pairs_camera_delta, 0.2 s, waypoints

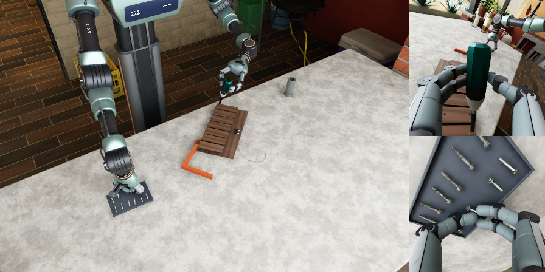R -271 200 1163, -3 54 84, -91 -36 19, 0, tips 0 -7 129, 12 7 129, -12 7 131. L 95 -213 1329, -47 78 -41, -87 -50 4, 27, tips 0 23 145, 12 -21 147, -12 -22 146. Base. Camera 964, 0 -71 -70

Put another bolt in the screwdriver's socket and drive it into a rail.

R: position x=+0 y=+0 z=+2 rotation rx=+0.1 ry=+0.0 rz=+0.0 grip=+1 thumb thumb_x=+0 thumb_y=+5 thumb_z=-2 index index_x=+0 index_y=-4 index_z=-1 middle middle_x=+0 middle_y=-5 middle_z=-2 | L: position x=+0 y=-1 z=+0 rotation rx=-0.6 ry=+0.3 rz=-0.4 grip=-15 thumb thumb_x=+0 thumb_y=-28 thumb_z=-13 index index_x=+0 index_y=+21 index_z=-8 middle middle_x=+0 middle_y=+20 middle_z=-7 | base forward=+0 left=+0 turn_left=+0.0
